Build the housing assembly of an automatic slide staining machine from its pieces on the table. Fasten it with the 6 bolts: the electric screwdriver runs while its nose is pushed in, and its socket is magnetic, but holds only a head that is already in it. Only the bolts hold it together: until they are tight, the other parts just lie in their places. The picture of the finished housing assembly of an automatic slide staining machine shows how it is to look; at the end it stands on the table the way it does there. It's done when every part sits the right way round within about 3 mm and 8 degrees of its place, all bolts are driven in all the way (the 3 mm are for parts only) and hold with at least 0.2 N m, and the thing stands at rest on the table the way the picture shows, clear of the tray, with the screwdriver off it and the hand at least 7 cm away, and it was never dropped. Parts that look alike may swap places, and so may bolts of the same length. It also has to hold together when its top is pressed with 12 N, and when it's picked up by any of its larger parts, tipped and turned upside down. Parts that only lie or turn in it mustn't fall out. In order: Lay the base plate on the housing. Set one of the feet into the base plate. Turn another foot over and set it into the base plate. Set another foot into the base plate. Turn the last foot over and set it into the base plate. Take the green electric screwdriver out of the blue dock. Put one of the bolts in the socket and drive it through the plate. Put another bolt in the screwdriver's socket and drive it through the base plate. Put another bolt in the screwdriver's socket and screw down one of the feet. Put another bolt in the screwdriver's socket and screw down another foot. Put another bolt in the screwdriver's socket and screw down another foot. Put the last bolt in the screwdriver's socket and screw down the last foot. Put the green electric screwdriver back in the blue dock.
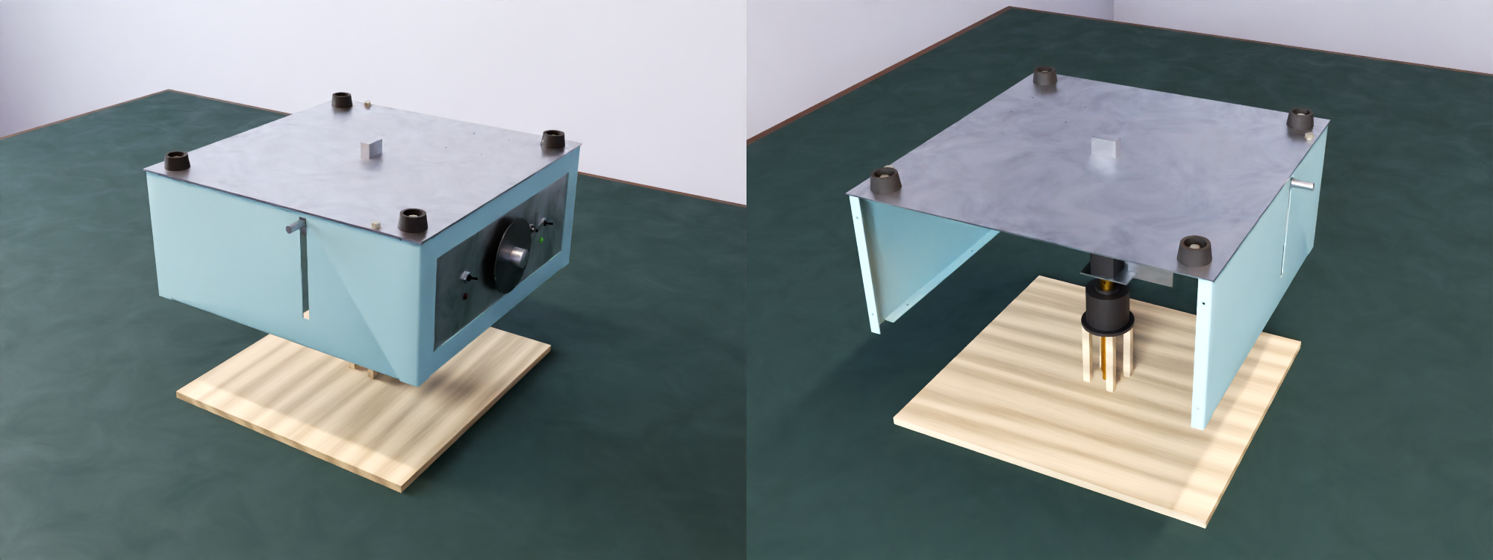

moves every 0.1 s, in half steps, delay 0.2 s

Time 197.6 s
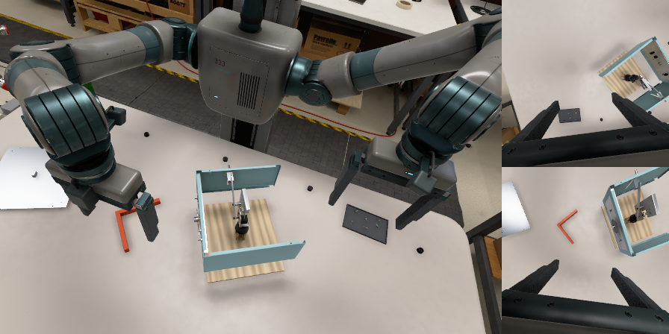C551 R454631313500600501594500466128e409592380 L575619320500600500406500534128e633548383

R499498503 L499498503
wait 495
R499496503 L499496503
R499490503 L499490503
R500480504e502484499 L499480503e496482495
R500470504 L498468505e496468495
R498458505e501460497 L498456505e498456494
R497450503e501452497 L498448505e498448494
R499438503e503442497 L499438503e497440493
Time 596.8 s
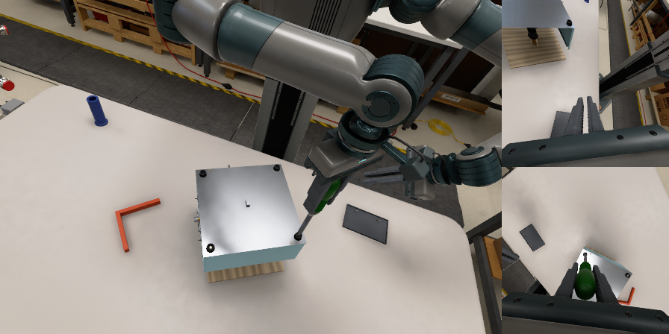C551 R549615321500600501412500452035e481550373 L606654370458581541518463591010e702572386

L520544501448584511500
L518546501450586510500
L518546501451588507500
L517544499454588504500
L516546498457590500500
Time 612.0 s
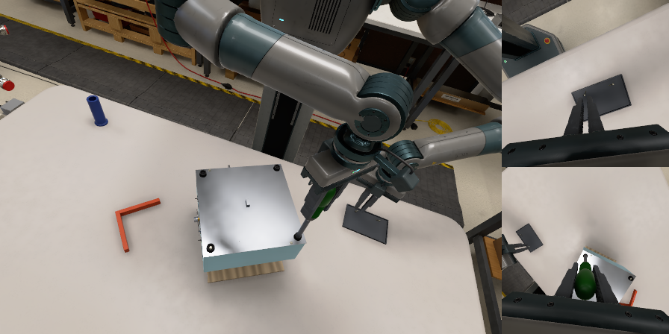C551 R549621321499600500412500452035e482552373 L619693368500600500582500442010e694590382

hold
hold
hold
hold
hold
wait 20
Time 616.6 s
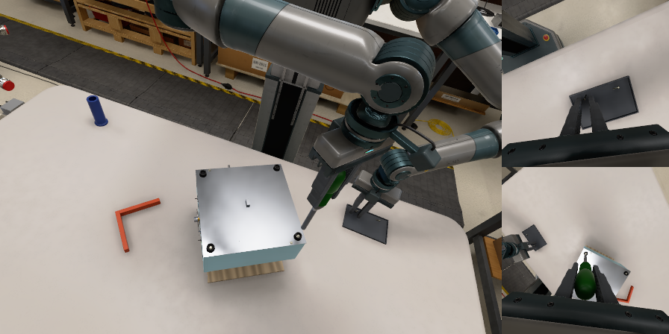C551 R549610322500600501412500452035e482545373 L618701368499600500583501445018e692594383

hold
hold
hold
hold
hold
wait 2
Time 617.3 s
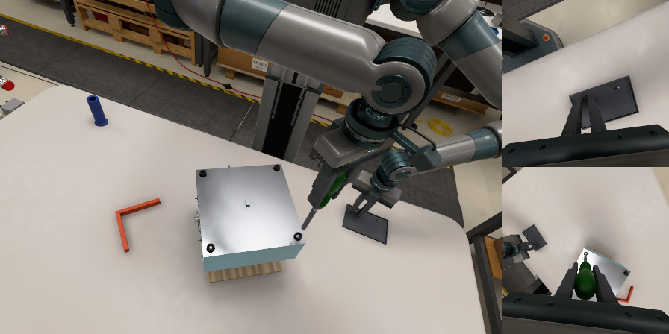C551 R549610321500600501412500452035e482545373 L618701368499600500583501445015e692594383

hold
L499498503500500500485
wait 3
L500494500
L498488496
L494482492
L490484480
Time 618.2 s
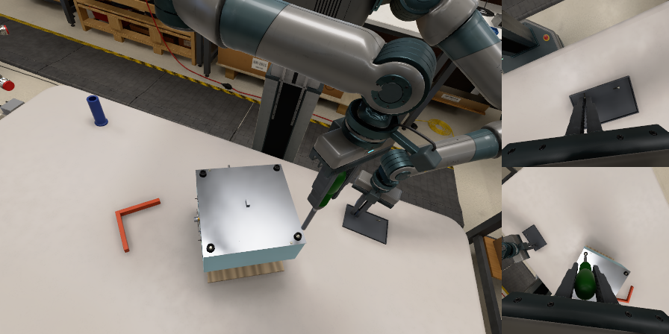C551 R549610321500600501412500452035e482545373 L618701368499600500583501445006e692594383

L487492473
L487506475
L491514482
hold
hold
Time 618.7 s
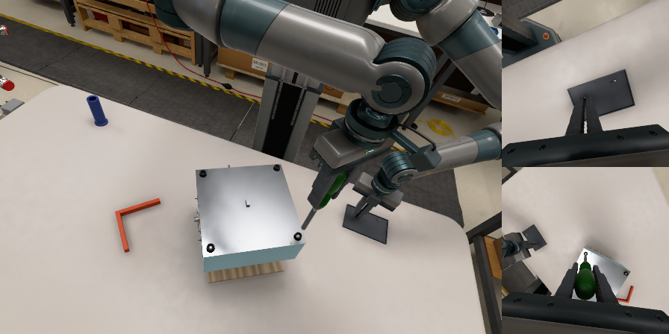C551 R549610322500600501412500452035e482545373 L617700364499600500583501445006e691594381

L499500503
hold
hold
hold
L499498503499500498514
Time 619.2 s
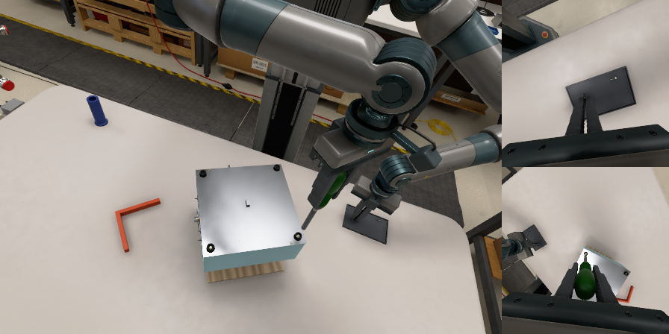C551 R549610322500600501412500452035e482545373 L616701363499600500583501445006e690595380

L499498503499500498509
hold
hold
hold
hold
hold
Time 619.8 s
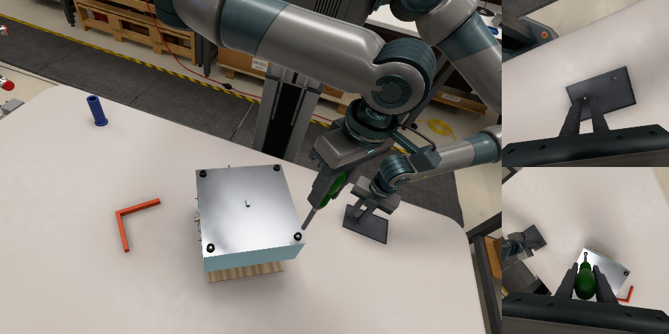C551 R549610321500600501412500452035e482545373 L616701363500600500583500445020e690595380

L499486503
L500470504500500500494
L505460511502500499500
L512458519504500498500
L514466524505502496500
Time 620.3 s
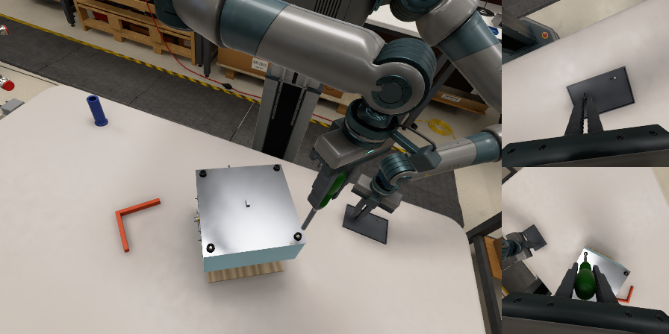C551 R549610321500600501412500452035e482545373 L616699363500600500583500445008e690595380

L516474524
L510482520
L505490513
hold
hold
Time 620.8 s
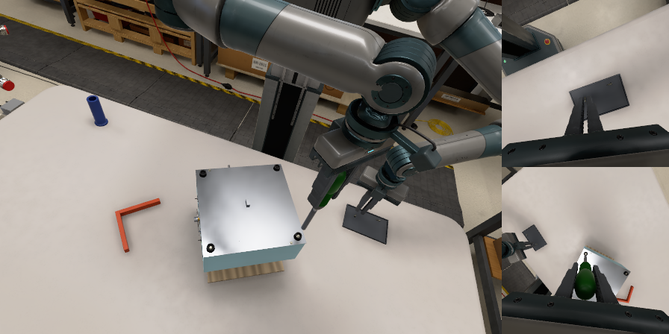C551 R549610322500600501412500452035e482545373 L619693367502600502583500444008e693590381

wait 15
L500510504500502500500
L502530504502506499500
L502544506
L500546504501506502500
L500534504
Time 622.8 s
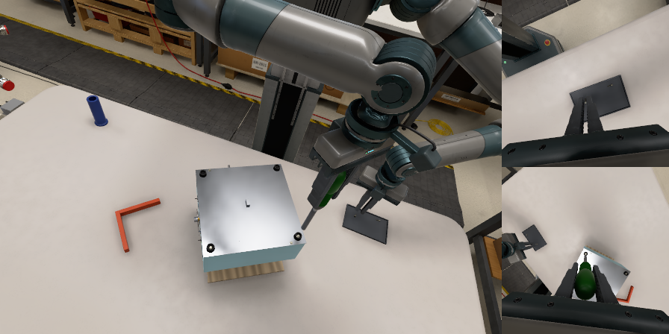C551 R549610322500600501412500452035e482545373 L620695368502600503582500443008e693591381

hold
hold
L499500503
hold
hold
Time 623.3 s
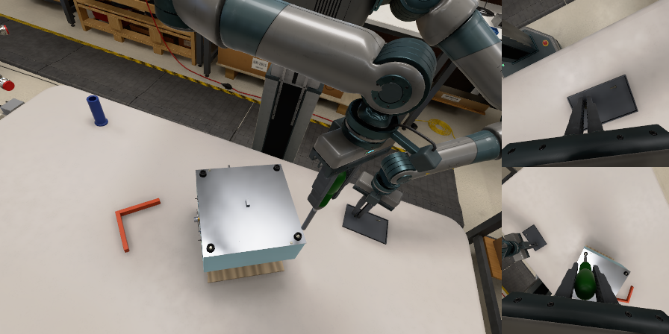C551 R549610322500600501412500452035e482545373 L620701368501600503581501441008e692594382

hold
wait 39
L499500503499500498492
hold
hold
L497490503
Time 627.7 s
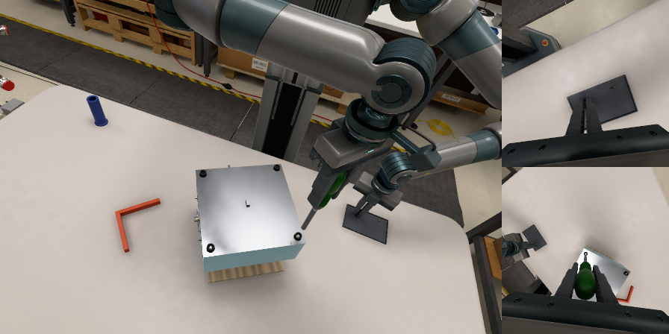C551 R549610322500600501412500452035e482545373 L620701368502600503581501441002e692594382

L497474503
L492456501501496502500
L487446501503490503500
L480448504506472504500
L471454503511452506500
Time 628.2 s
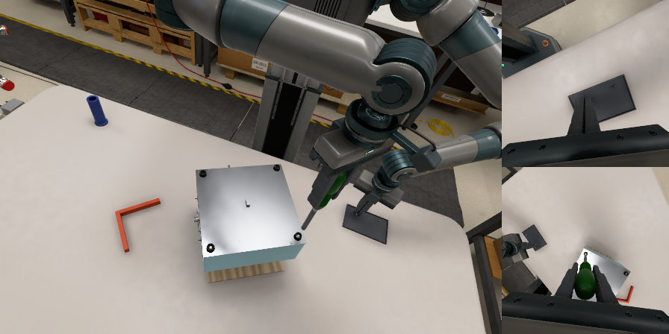C551 R549610321500600501412500452035e482545373 L619698368502600503581500441002e692593381

L463462505516432508500
L458466504522418511500
L459470506525410509500
L461470505528408506500
L464472506531408502500
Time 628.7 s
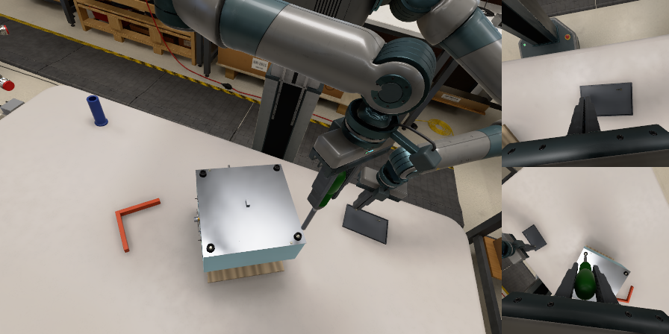C551 R549610321500600501412500452035e482545373 L613689368494599511596508474002e693590381

L464472506533408501500
L466474507536410498500
L466474507540410497500
L467474505543412493500
L467476505546412492500
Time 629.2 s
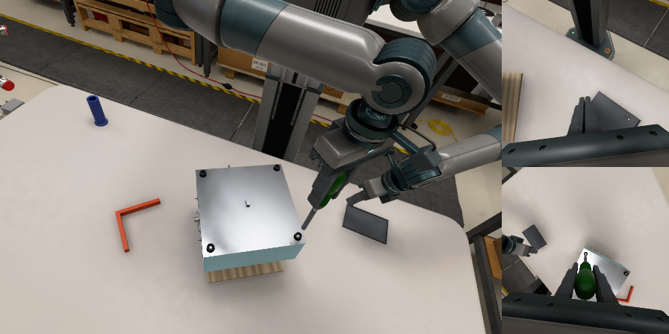C551 R549610322500600501412500452035e482545373 L606683369479595525590508543002e694589381

L467476505547414489500
L466476507550416486500
L466476507553420482500
L468478507555422482500
R502496514 L468478507559424480500e488510488
